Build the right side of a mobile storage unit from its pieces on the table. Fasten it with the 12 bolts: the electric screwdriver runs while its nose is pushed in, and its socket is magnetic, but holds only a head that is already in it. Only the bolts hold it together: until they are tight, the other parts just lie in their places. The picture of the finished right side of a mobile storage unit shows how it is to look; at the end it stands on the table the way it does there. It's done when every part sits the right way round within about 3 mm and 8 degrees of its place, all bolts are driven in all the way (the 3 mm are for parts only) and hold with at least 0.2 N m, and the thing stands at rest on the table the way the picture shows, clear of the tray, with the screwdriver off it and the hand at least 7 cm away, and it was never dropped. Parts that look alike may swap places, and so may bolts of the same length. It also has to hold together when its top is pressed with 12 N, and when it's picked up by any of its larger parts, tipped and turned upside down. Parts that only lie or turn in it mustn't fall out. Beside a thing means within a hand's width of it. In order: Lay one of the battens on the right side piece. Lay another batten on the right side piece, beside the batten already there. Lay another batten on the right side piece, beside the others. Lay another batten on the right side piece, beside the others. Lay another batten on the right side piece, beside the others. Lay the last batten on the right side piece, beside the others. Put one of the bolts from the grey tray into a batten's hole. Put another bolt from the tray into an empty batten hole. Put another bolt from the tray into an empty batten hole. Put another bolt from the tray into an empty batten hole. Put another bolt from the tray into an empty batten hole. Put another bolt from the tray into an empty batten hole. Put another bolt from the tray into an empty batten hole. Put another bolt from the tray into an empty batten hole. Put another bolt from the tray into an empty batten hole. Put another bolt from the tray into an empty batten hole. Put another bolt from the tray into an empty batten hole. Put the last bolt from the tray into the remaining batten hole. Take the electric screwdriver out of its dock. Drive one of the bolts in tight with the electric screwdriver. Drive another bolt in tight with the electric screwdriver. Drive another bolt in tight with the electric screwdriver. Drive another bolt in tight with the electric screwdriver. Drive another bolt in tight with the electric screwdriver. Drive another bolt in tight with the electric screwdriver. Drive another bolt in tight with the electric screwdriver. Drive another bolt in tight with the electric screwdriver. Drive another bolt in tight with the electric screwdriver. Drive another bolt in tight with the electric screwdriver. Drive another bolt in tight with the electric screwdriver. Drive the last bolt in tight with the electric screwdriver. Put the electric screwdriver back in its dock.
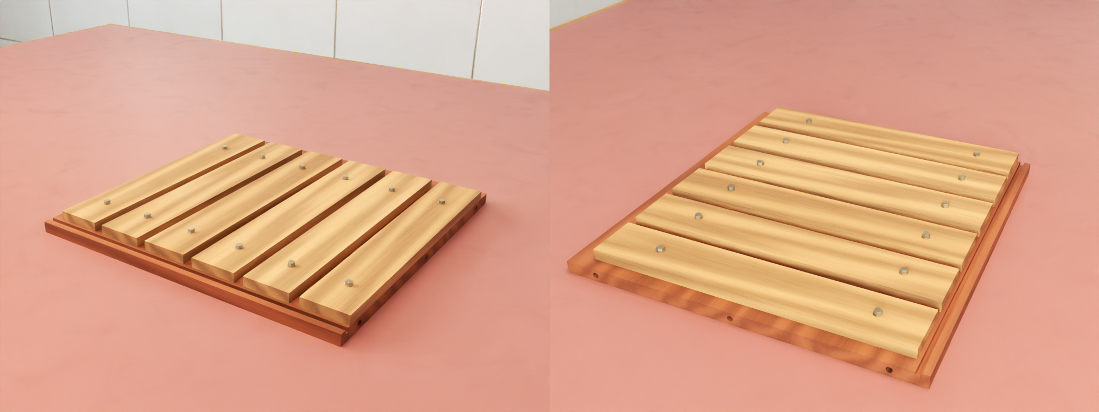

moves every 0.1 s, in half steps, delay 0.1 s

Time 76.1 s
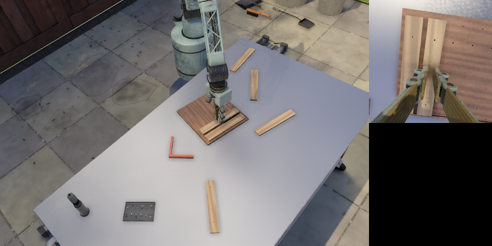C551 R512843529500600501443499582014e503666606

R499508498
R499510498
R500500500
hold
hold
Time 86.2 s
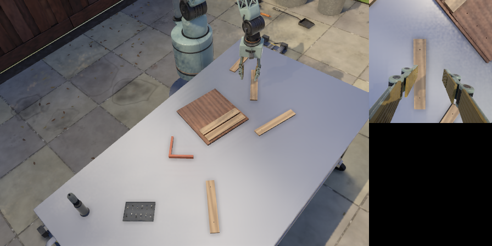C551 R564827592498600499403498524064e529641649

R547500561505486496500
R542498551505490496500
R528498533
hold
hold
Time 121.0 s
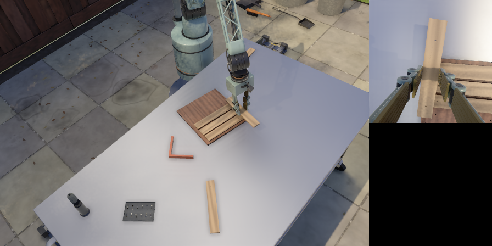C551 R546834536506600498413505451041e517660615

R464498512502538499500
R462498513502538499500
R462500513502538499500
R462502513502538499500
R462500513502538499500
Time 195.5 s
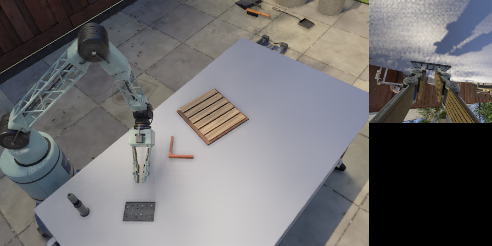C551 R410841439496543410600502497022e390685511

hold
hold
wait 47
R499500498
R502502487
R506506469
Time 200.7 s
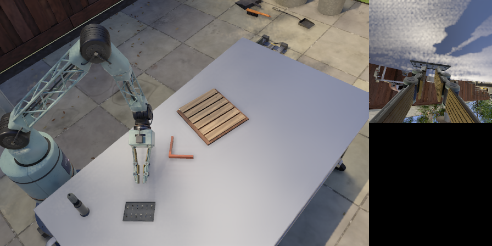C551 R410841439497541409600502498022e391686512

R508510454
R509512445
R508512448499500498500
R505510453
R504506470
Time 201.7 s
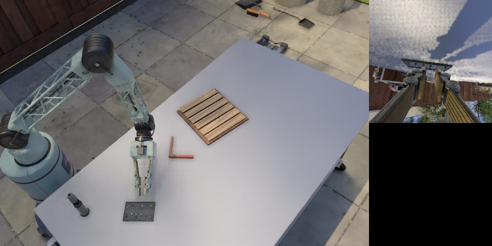C551 R412844424497541409600501497022e395689499

hold
hold
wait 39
R500500500500500500490
R498504486
R496506466
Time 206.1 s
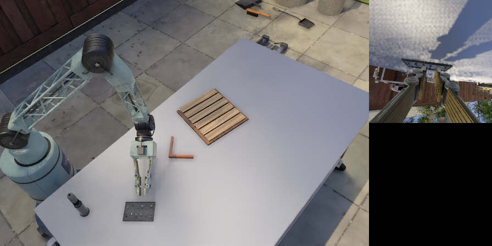C551 R412844424496541409600501497013e395689499

R496508451
R496508449500498500500
R499508459
R499508469
R502506485
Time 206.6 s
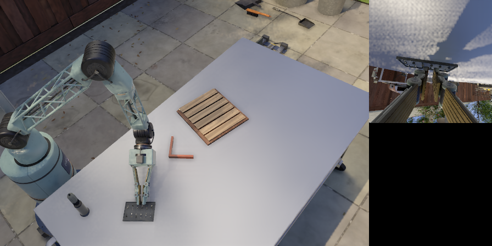C551 R411846412497541409600502497012e397691490

hold
R500500500
hold
hold
hold
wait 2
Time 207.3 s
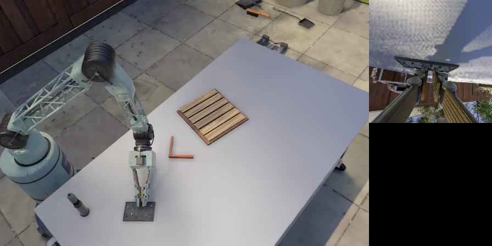C551 R411847411497541409600501497012e397691488

R500502500
R498504501
R498506501
R498506501
R501506502
R501504502
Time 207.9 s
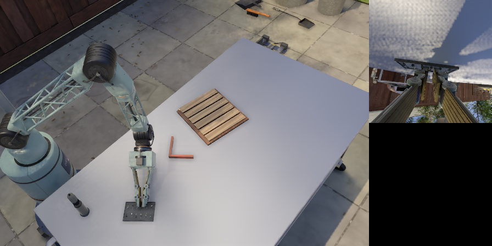C551 R411848411497541409600501497012e398692488

R500504500
R500506500
hold
R500500500
hold
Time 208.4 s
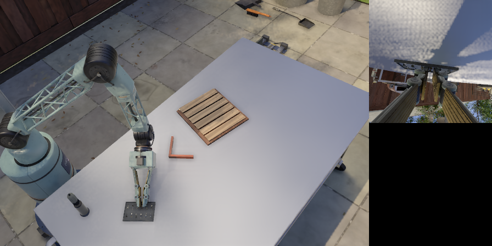C551 R411848412497541409600501497012e398693489

hold
hold
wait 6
R500502500500500500488
hold
hold
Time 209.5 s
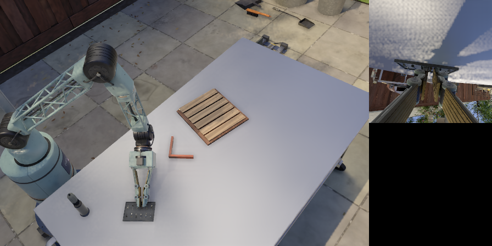C551 R411848412497541409600501497011e398693489

hold
hold
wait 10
R501488502502500499500
R502468508
R512452528506500500500
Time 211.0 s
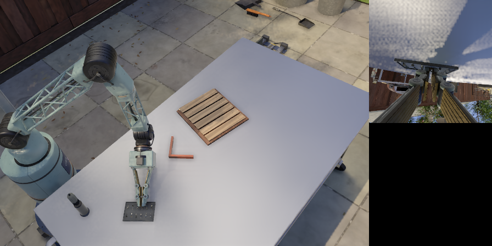C551 R411847412497541409600501497006e398692489

R529452552513500501500
R542464575516502499500
R551480591518502499500
R557492598518500499500
R560498599520500498500
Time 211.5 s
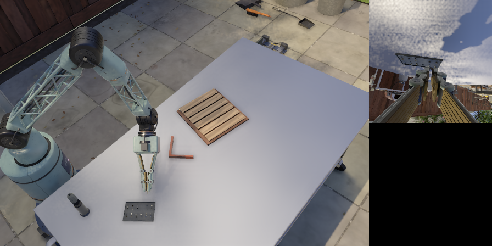C551 R420838429497552414600501498006e388679496

R558500594525500499500
R554500586527500499500
R552498587526498497500
R551496590526498497500
R547496593527500499500
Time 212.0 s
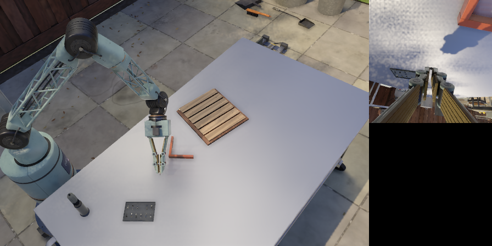C551 R434837453498566425600501498006e382674505

R547500593529500498500
R549502590529500498500
R550504588529500498500
R552502587529500498500
R550498588530500498500
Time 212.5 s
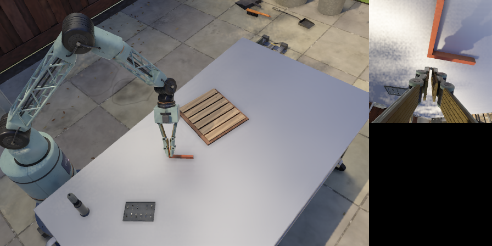C551 R446837477498581441600501497006e379672510

R551496591530500498500
R551498591530498498500
R554502593530498498500
R556502592530500496500
R556504594530500498500
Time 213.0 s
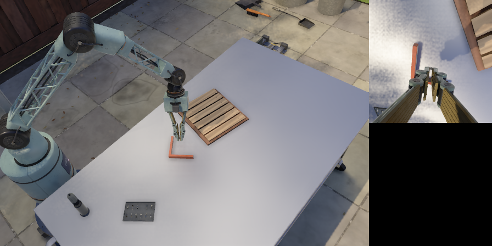C551 R460836501499592461600500498006e379673512

R554506595530500498500
R554506593530500498500
R552506593530500496500
R549504592530500496500
R549502592530500496500
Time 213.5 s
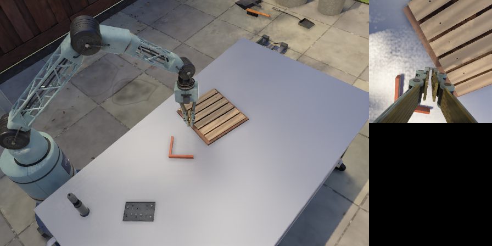C551 R473836525500598482600500497006e384678515

R552498593530500498500
R550498594530500498500
R550500594528500496500
R549498592528500496500
R552498593526500497500
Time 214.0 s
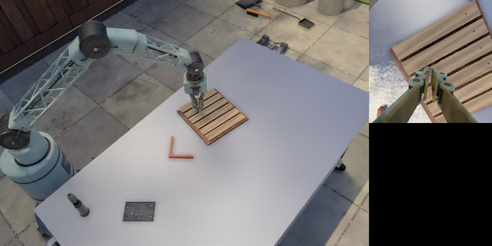C551 R486835550501600504600499497006e389686518

R554498593526500497500
R551500591524500497500
R552504587524500497500
R546510580520500496500
R539512570518502497500
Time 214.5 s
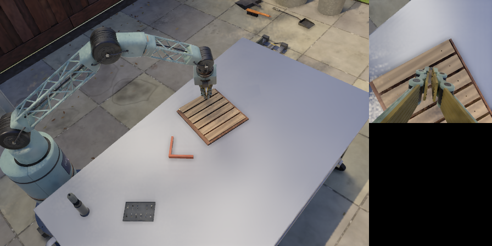C551 R499834573501598521600499498006e396698522

R528520554513502496500
R519524538512500497500
R511520524
R505512509
R502504501502502499500
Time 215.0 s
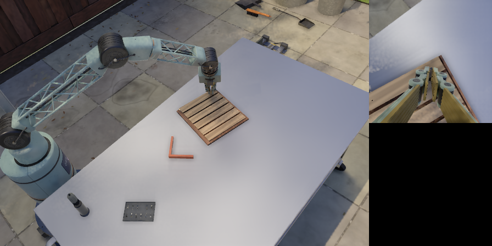C551 R504838584502596528600498498006e401707526

hold
hold
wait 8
R499504498
R499508498
R499510498
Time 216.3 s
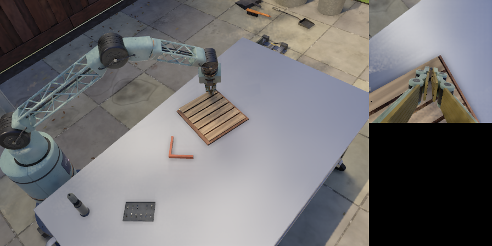C551 R504839584503596529600498497006e401708525

R500508500
R500506500499500498500
R500504500
R500504500
R501504502
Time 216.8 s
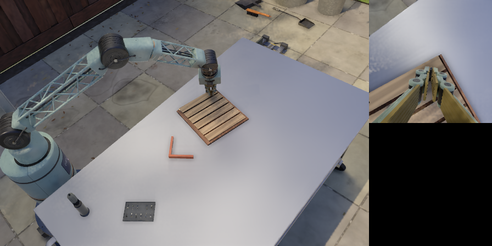C551 R504841584503596529600497497006e401708525

R501506502
hold
R501508502
hold
hold
R500502500
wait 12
R501500502
R501498502
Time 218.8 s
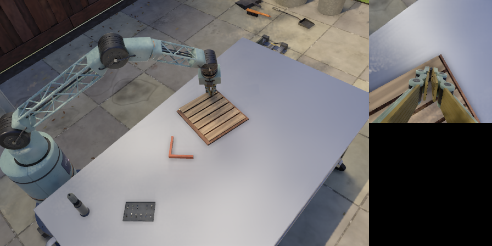C551 R504841584504596529600497497006e401708526

hold
hold
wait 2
R498500501
hold
R500502500
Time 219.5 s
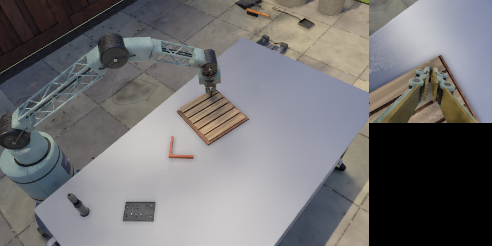C551 R504841584503596529600497497006e401708526

R502504499
R500506500
R500508500
R500508500500500500500
hold
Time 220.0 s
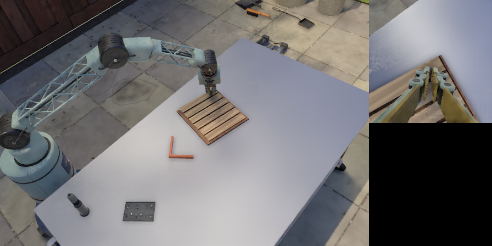C551 R504841584504596529600497497006e401708526

R500502500
hold
hold
hold
hold
hold
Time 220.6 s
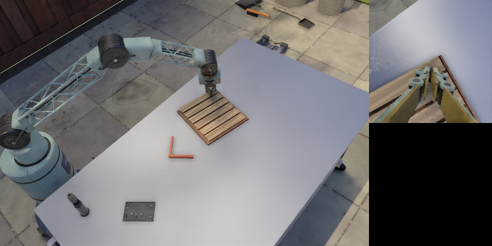C551 R504841584504596529600497497006e401708526

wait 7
R500500500
R500498500
hold
R502498499
hold
R500500500
R498502501
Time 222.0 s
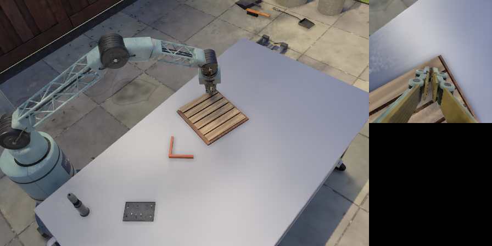C551 R505840584503596529600497497006e401708526

R498504501
R498506501
R500506500
R500508500
hold
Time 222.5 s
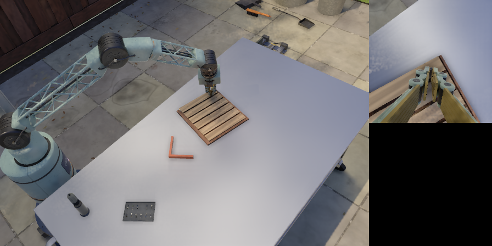C551 R504841584504595529600497497006e401708525

R500500500500500500500
hold
hold
hold
hold
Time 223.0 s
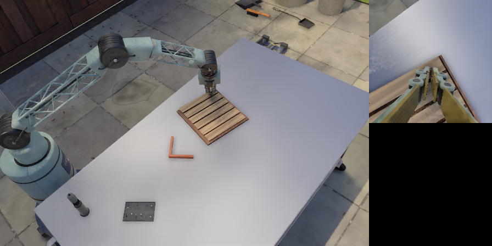C551 R504841584504595530600497497006e401708525

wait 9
R500498500
R500496500
hold
hold
R502500499
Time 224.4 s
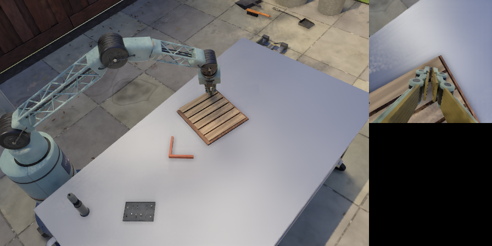C551 R504840584504595529600497497006e401707525

hold
R500502500
R498506501
R498506501
R500504500
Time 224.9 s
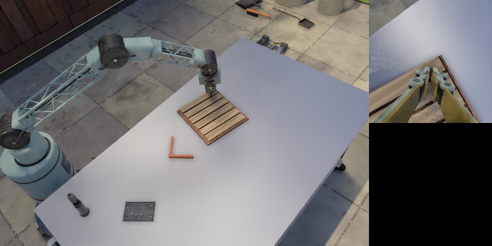C551 R504841584504595530600497497006e401708525

R500506500
R498506501
hold
hold
hold
